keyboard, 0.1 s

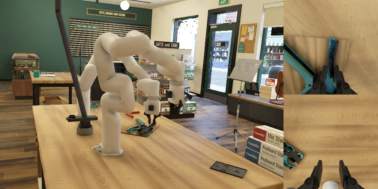R 203 333 1432, 0 100 0, 41 0 -91, 40. L 97 483 1760, 0 100 -1, 96 -1 -27, 20. Camera 1293, 1 17 99, 100 -6 0

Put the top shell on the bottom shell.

L> a3 r13 w3 q1
